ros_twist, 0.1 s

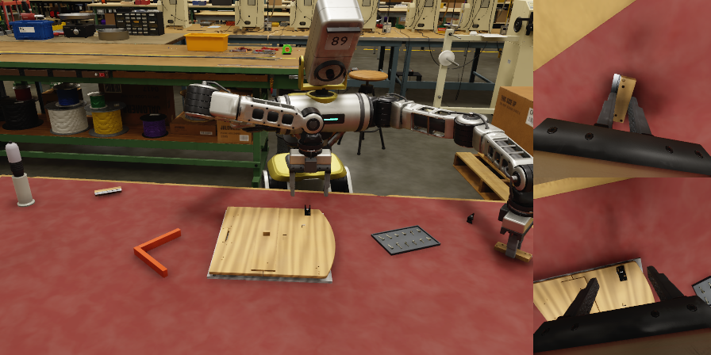R 317 -95 78, 0 2 -100, 19 98 2, 83. L 579 364 19, -9 12 -99, 58 -80 -15, 22. Base. Camera 1383 -368 628, -90 13 -42, 14 99 0

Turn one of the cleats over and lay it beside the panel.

right_twist: {linear: {x: 0.152, y: 0.002, z: 0.106}, angular: {x: 1.15, y: 0.10, z: -0.23}}
right_gripper: {position: 0.097}
left_twist: {linear: {x: 0.003, y: -0.017, z: 0.130}, angular: {x: -0.05, y: 0.01, z: 0.05}}
left_gripper: {position: 0.012}
cmd_vel: {linear: {x: 0.000, y: 0.000}, angular: {z: 0.00}}
